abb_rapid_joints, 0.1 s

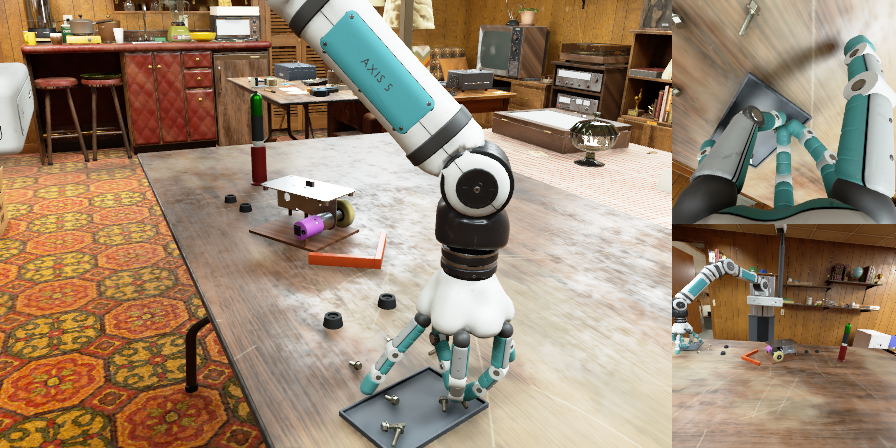R joints 36 71 64 0 44 56, 593 -388 24, 0 0 -100, -3 -100 0, 5, tips 0 -10 145, 95 -31 142, 7 9 145, -7 8 145, -99 -32 140. Torso joints 755. Base. Camera 230 -858 437, 38 86 -35, 92 -40 0
MoveAbsJ [36.0,71.3,64.4,-0.3,44.3,56.0], vmax, fine, tool0;
g_MoveTo 5.4;
Set_thumb [0.0,-9.8,145.2];
Set_index [95.5,-30.9,142.0];
Set_middle [6.7,9.3,145.4];
Set_ring [-6.8,8.4,145.3];
Set_little [-99.5,-32.4,140.0];
Set_torso [755.0];
Set_base [0.0,0.0,0.0];

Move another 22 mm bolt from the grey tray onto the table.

MoveAbsJ [35.0,71.1,62.8,0.3,46.2,59.0], vmax, fine, tool0;
g_MoveTo 0.0;
Set_thumb [0.0,-7.5,144.1];
Set_index [93.1,-30.5,143.0];
Set_middle [4.2,7.8,144.2];
Set_ring [-4.5,7.1,144.1];
Set_little [-97.9,-31.8,140.9];
